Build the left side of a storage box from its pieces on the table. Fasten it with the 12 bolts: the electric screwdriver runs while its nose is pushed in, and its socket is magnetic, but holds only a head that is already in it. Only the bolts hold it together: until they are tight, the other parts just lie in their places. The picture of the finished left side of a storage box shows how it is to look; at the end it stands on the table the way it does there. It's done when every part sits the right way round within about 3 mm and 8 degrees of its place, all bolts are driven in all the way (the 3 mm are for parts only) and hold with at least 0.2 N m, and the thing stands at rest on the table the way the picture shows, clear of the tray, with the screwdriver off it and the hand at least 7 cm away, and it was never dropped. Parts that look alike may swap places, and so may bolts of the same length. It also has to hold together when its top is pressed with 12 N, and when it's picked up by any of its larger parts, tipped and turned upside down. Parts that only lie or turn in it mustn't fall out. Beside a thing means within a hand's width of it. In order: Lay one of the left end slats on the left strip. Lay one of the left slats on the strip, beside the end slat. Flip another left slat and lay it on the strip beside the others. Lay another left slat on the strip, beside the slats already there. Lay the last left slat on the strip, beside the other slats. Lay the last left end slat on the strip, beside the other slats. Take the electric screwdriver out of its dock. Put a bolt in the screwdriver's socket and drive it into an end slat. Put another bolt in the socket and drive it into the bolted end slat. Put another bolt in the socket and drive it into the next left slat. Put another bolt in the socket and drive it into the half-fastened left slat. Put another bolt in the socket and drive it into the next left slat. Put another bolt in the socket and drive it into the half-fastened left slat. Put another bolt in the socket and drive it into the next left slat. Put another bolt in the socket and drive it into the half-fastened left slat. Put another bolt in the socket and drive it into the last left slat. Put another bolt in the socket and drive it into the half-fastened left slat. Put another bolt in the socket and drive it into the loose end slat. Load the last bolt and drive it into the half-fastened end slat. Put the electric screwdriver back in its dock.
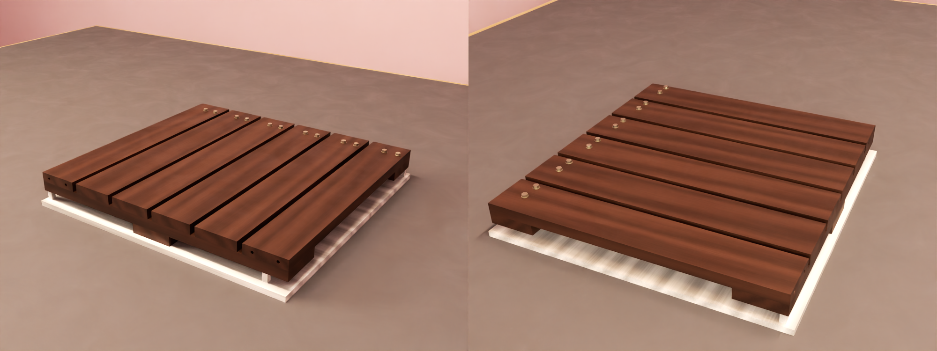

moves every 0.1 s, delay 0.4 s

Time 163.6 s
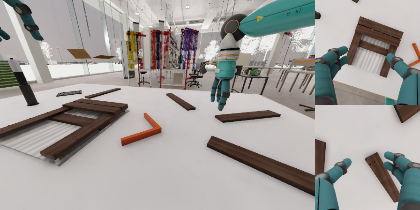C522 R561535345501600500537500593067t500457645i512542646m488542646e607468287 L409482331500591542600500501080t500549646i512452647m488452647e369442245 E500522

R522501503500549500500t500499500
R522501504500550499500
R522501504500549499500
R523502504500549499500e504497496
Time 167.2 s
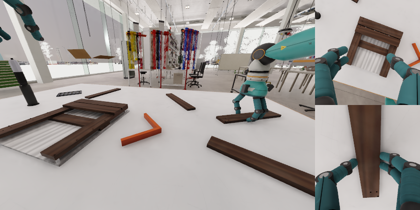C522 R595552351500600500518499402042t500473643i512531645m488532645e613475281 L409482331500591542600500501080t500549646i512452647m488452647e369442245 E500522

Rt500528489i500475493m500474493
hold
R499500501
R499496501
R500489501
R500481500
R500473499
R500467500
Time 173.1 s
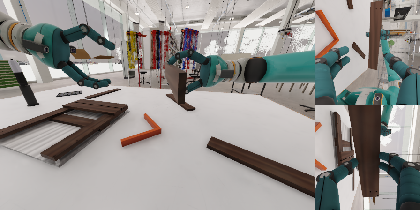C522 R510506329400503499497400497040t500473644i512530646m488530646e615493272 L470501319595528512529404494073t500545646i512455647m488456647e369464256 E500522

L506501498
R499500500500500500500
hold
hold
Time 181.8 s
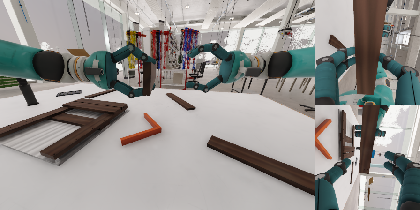C522 R528504330400508502492402482069t500456645i512543647m488542646e625488266 L495507318600510500510401506040t500529645i512471646m488471646e382480272 E500522

R531488500542489473500 L459510514483490527500
R531487500541487472500 L459511513484488527500
R531486500539484471500 L460512513486487527500
R531487500536481469500 L461512514487486527500
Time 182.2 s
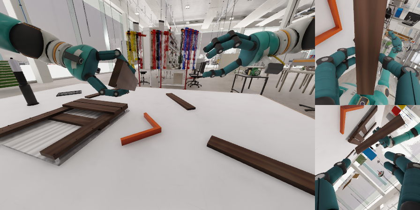C522 R540500330407533513468438429069t500456645i512543647m488542646e632475258 L478512324590543500541414532040t500529645i512471646m488471646e380459271 E500522

R530488500533478468500 L461513514489484527500t500470488
R531488500531476467500 L461514513490483528500e520477511
R530488500528474466500 L461514513492483527500
R529487500526472465500 L462512514494483527500e520489513
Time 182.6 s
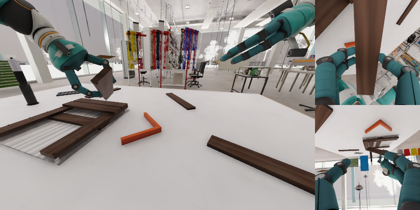C522 R554495330422558525473506404069t500456645i512543647m488542646e636461250 L459517329567574500560445558040t500529645i512471646m488471646e383445271 E500522

R528490500522471465500 L466513512496483524500e515500513
R528488501519470464500e498493502 L471511511497486521500
R528486501516468463500 L480507509499490515500e511501511
R528490501511467464500 L488506505499494510500
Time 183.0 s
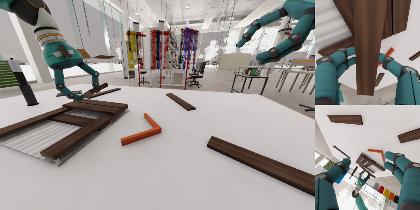C522 R568490331446577534522552418069t500456645i512543647m488542646e636454246 L441523335533594500558480579040t500529645i512471646m488471646e390436275 E500522

R526493501507470467500 L494506502499497505500
R523494500505475471500
R516494500504482479500
R510497500502488486500
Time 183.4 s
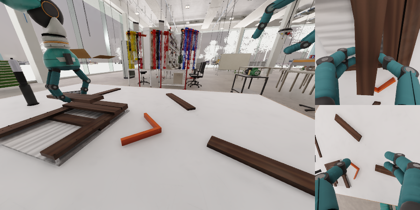C522 R582485331474588540580543458069t500456645i512543647m488542646e636450246 L427527340503600500542499591040t500529645i512471646m488471646e396436280 E500522

R505499500500494493500
hold
hold
hold
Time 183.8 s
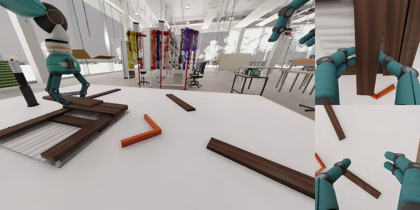C522 R590483330497591542600506495069t500456645i512543647m488542646e633450246 L424529339499600499540502592040t500529645i512471646m488471646e396437280 E500522

hold
hold
hold
hold
hold
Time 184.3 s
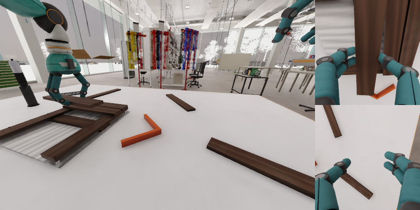C522 R592482330500591542600500500069t500456645i512543647m488542646e633450247 L424529339499600499540501592040t500529645i512471646m488471646e396437280 E500522

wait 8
L500502500
L500505500
L500510500
L500515500501500501500
L500520501
L500522501
L500521500
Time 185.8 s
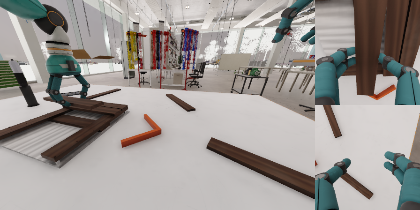C522 R592483330500591542600500500069t500456645i512543647m488542646e633450247 L424531340499600499540501592040t500529645i512471646m488471646e396438280 E500522

L500516500
L501512500
L501509500500501501500
L500507500
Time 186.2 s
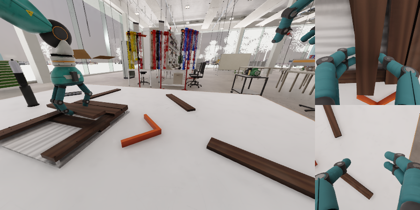C522 R592483330500591542600500500069t500456645i512543647m488542646e633450247 L424540340498600499540501592040t500529645i512471646m488471646e397442283 E500522

L500505500
L500503500
hold
hold
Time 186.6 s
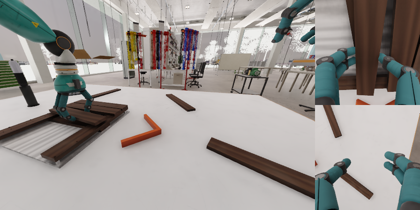C522 R592482330500591542600500500069t500456645i512543647m488542646e633450247 L425545340498600499541502591040t500529645i512471646m488471646e398445284 E500522

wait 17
L499501499
L498501499
L498502499
L498502499
hold
hold
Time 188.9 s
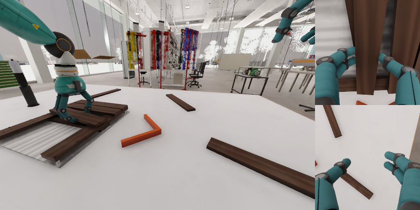C522 R592483330500591542600500500069t500456645i512543647m488542646e633450247 L424546340498600500541501591040t500529645i512471646m488471646e398445285 E500522

L499501500
hold
L499502500
hold
L499502499
Lt500473490i500524492m500523493
Lt500474491i500523493m500521494
Lt500485496i500513497m500512497
Lt500499500i500501500m500501500
Lt500501500i500499500m500499500
Lt500501500i500498500m500498500
L500501500i500499500m500499500
Lt500501500i500498500m500498500
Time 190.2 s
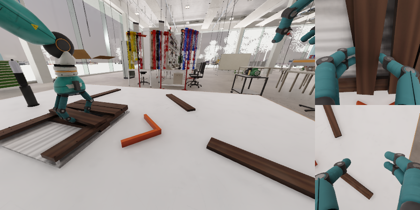C522 R592483330500591542600500500069t500456645i512543647m488542646e633450247 L424546340498600500541501591041t500529645i512471646m488471646e397445284 E500522

Lt500502500
hold
Li500499500
hold
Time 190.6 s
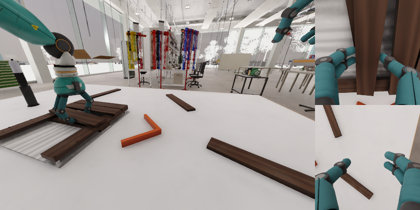C522 R592483330500591542600500500069t500456645i512543647m488542646e633450247 L424546339498600500541501591046t500531645i512469647m488469646e398446284 E500522

Lt500501500i500499500m500499500
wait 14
Lt500499500i500501500m500501500
Lt500496500i500504500m500503500
Lt500491499i500508499m500507499
Lt500483496i500514497m500513498
Lt500487497i500511498m500510498
Lt500493499i500506499m500505499
Lt500489497i500509498m500509498
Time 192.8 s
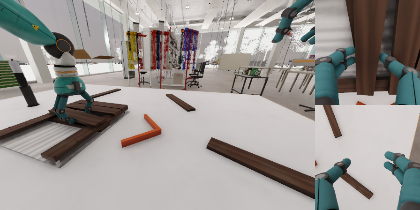C522 R592482330500591542600500500069t500456645i512543647m488542646e633450247 L424546339498600499541501591046t500532645i512469647m488468646e398446284 E500522

Lt500480494i500516496m500515497
Lt500472489i500522493m500521494
Lt500471488i500523492m500522493
Lt500469487i500526492m500525492
hold
L500501499t500470488
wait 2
L500501500
hold
L500501501
L499501501
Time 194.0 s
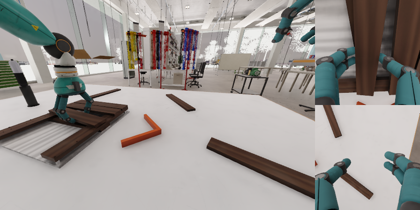C522 R592483330500591542600500500069t500456645i512543647m488542646e633450247 L424546339498600499541501591040t500529644i512471646m488471646e398446284 E500522

L499501500
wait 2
Lt500472490i500523493m500523494
L500501499t500475491i500521494m500521494
Lt500484496i500513497m500513497
Lt500497500i500502500m500502500
L500500500t500501500i500499500m500499500
Lt500501500i500498500m500498500
Li500499500m500499500
Lt500501500i500499500m500499500
L500499500t500501499i500499500m500499500
